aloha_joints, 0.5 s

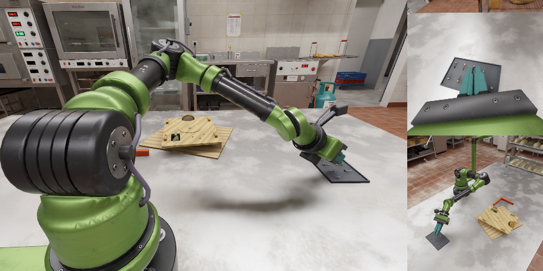R joints 5 75 -70 117 138 48 74, 246 -486 43, 26 -79 -55, -94 -34 5, 6. Camera -174 -122 314, 90 -2 -43, -3 -100 -1
[0.083, 1.306, -1.222, 2.044, 2.415, 0.840, 1.300, 0.07]

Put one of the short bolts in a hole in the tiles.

[0.068, 1.023, -1.244, 1.930, 1.575, 0.774, 1.388, 0.06]
